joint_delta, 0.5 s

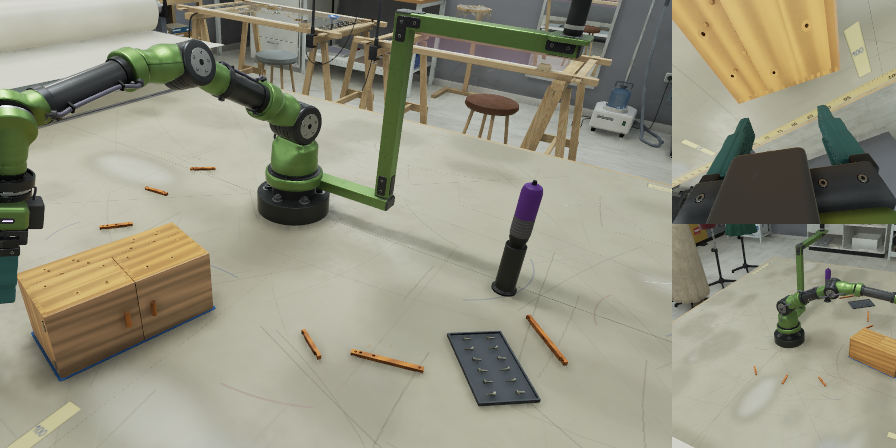R joints 11 55 22 44 -50 84 -173, 627 -45 912, 23 -11 -97, 42 91 0, 77. Camera 879 607 1348, -75 -42 -51, -52 85 6

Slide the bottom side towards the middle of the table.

R579580712544312435524500
